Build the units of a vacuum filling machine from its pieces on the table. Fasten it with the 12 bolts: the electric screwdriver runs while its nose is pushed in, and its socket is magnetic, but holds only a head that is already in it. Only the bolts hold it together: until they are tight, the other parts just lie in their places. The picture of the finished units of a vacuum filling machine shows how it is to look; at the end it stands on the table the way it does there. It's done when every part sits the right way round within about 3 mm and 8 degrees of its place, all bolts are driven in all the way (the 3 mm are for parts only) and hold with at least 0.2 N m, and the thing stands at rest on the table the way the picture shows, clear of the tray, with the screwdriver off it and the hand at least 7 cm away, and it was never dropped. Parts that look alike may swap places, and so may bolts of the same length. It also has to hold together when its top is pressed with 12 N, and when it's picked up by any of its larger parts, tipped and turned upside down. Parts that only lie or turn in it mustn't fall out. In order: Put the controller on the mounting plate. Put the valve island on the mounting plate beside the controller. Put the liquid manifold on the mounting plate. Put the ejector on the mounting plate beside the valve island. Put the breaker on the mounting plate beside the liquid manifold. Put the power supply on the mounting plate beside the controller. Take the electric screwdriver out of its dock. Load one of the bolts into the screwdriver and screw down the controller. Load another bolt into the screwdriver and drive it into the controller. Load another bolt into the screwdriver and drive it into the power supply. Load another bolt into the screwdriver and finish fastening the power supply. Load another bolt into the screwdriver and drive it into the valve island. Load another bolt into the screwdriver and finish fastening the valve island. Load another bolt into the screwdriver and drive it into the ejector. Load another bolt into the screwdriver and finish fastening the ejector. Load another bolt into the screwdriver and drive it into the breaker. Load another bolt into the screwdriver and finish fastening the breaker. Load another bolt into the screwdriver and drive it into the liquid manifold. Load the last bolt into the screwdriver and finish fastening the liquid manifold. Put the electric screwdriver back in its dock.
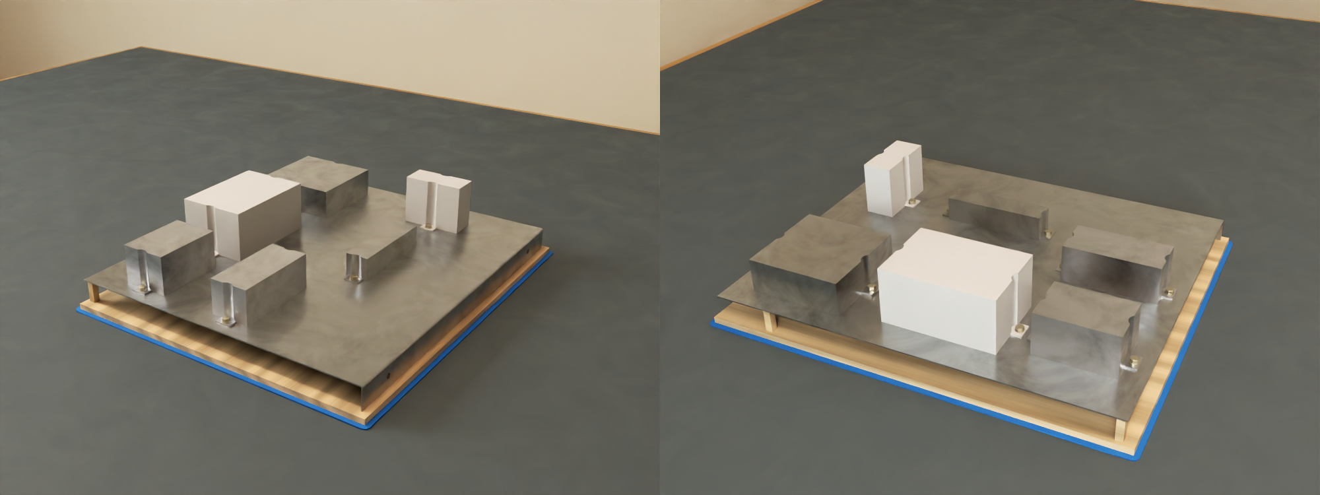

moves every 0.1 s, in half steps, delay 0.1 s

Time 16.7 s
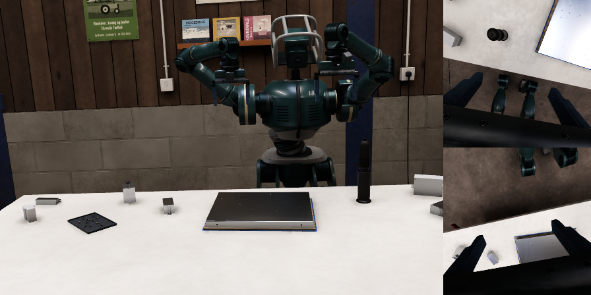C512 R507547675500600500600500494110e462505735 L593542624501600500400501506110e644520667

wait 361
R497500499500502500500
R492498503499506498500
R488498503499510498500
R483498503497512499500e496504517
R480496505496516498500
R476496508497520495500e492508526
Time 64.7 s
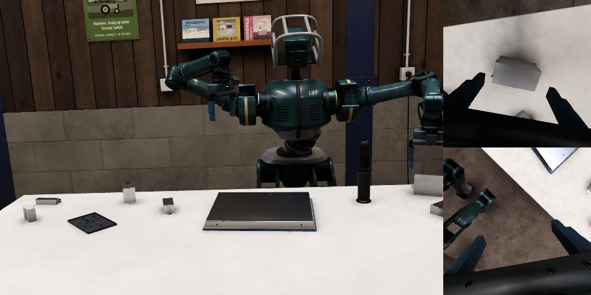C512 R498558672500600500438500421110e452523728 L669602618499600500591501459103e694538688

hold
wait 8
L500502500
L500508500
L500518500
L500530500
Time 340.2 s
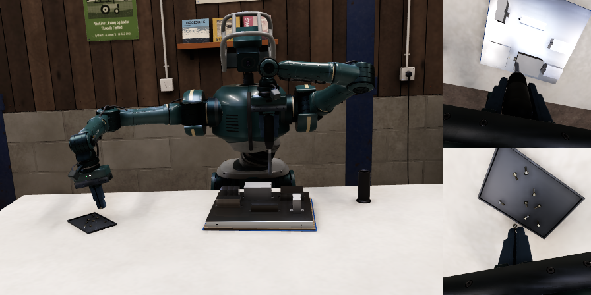C512 R400614597521598503402521501002e391554669 L534564608501600500400501505033e609523614

R607478509487444461500 L428448490500482500500
R606480508484446458500e501500494 L426454491500482500500
R606480508481446458500 L426456491498482501500
R607478509478448457500 L425458492498482501500
R607480509474450457500 L420464493500482500500
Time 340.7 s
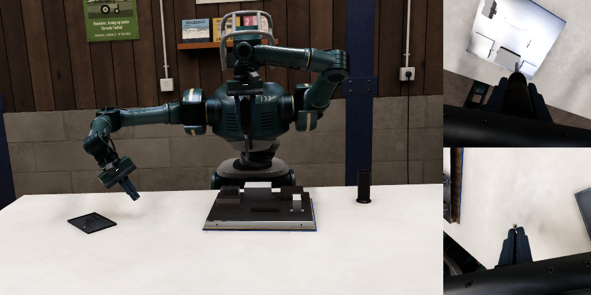C512 R428608599552585510429549450002e392555668 L515551605501600500401501488033e590513614

R603480507471454457500 L420474493500484500500
R604482504468456456500 L422490492498484501500
R605482503465460456500e506510480 L434506492498486501500
R606480508461462456500 L455520495498490501500
R604476509458466455500 L477522498
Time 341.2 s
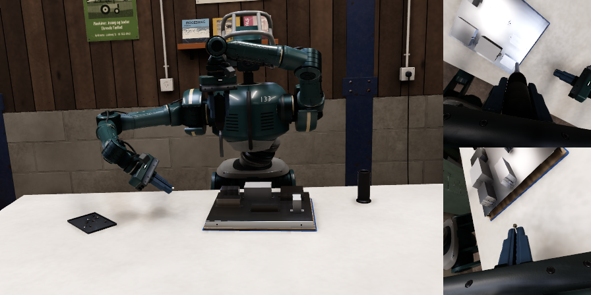C512 R453604600574565514472550418002e393558664 L497548604501600501403501475033e568510616

R601476508458468455500 L492514498
R599478507456472455500 L497506499
R597480506456476455500
R586480503461482460500e516528469
R569482502472488473500 Le499498506
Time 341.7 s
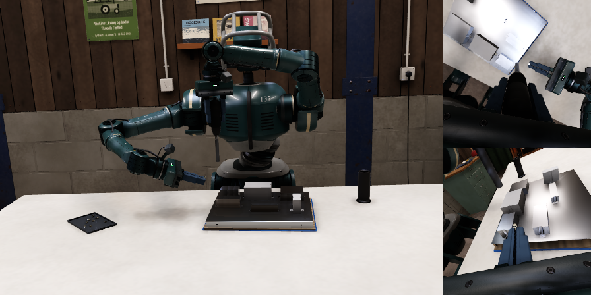C512 R483598602592534518515512402002e396565658 L493551603501600500404501473033e566512616

R548486501483494484500
R527494502
R511500503497500499500
hold
R500500500500500500500
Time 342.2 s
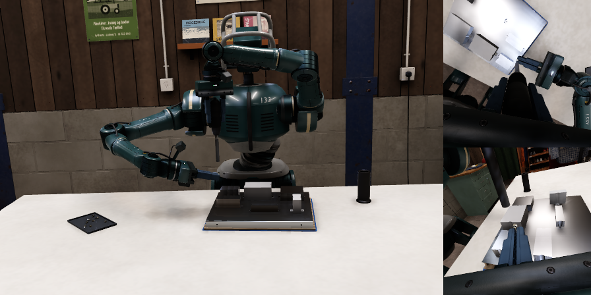C512 R492596602595527518519499402002e399568653 L493551603501600500404501473033e565512617

hold
hold
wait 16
R500496500
R501490502500496500500
R499480503500494500500
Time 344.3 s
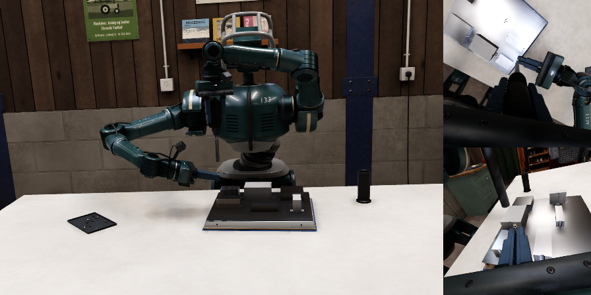C512 R492596602595527518519499402002e399568653 L493551603501600500404501473033e566512617

R498472501500492500500
R498470501500492500500
R499474503500492500500
R499480503
R500486500
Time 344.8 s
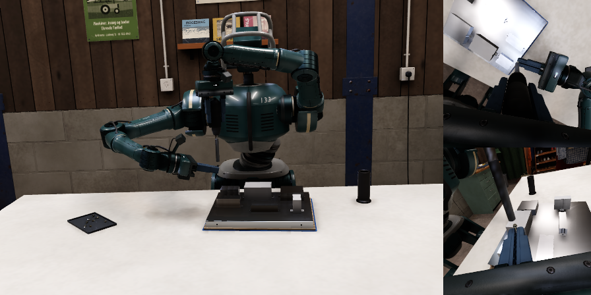C512 R492590602593527524525499403002e399566651 L493551603501600500404501473033e566512617

R501492502500502500500
R501494502500508500500
R500496500500512500500
R500498500500514500500
R500500500500512500500
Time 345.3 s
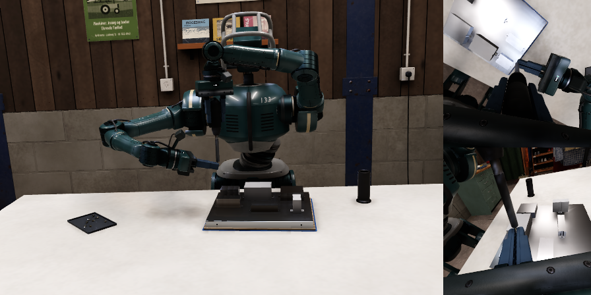C512 R492587603594527521522499402002e398565653 L493551603501600500404501473033e566512617

hold
R500498500500500500500
R501498502500492500500
R501498502500488500500
R500500500500486500500
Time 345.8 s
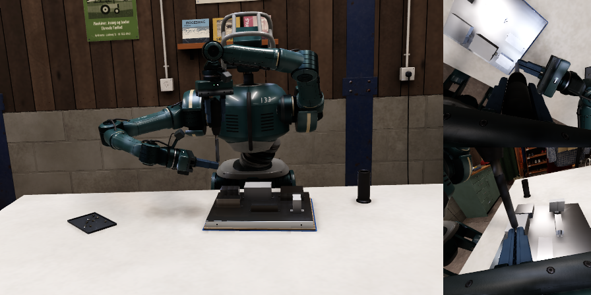C512 R492587603595527516517499402002e397565655 L493551603501600500404501473033e565512617

R500500500500488500500
hold
hold
hold
hold
hold
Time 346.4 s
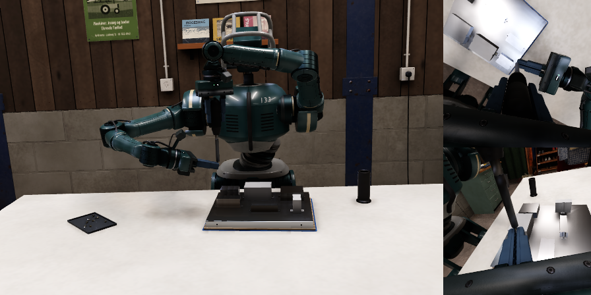C512 R492587603593527525526499403002e399566652 L493551603501600500404501473033e565512617

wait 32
R500500500500498500514
R500500500500498500507
hold
hold
hold
hold
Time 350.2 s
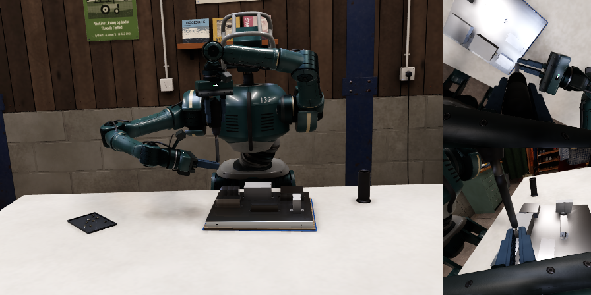C512 R492587603593527526527499404008e399566651 L493551603501600500404501473033e566512617

R500502500
R494508499502502503500 L503492501
R483518496505504509500 L512486500
R457526491511508521500 L531488500500504500500
R433530487518510536503 L550498502500510500500
R413532481521514546503 L572514502502512499500
